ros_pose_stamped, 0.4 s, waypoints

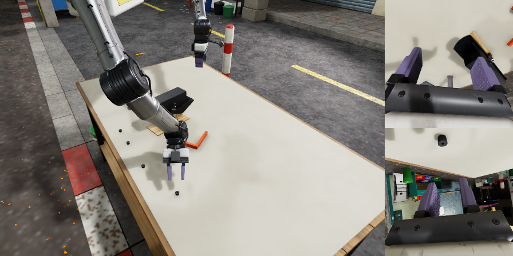R 356 -392 96, 17 -68 -71, 97 23 1, 36. L 329 239 290, 0 0 -100, -1 -100 0, 85. Base. Camera 541 -976 788, -16 78 -61, 98 21 0
right_pose: {position: {x: 0.3560, y: -0.3920, z: 0.0962}, orientation: {x: 0.575, y: 0.725, z: -0.233, w: 0.298}}
right_gripper: {position: 0.0361}
left_pose: {position: {x: 0.3292, y: 0.2391, z: 0.2904}, orientation: {x: 1.000, y: -0.003, z: 0.002, w: 0.001}}
left_gripper: {position: 0.0854}
base: {forward: 0.0000, left: 0.0000, turn_left: 0.000}

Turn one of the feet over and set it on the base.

right_pose: {position: {x: 0.3583, y: -0.4013, z: 0.0706}, orientation: {x: 0.564, y: 0.732, z: -0.234, w: 0.304}}
left_pose: {position: {x: 0.3295, y: 0.2391, z: 0.2905}, orientation: {x: 1.000, y: -0.003, z: 0.002, w: 0.002}}
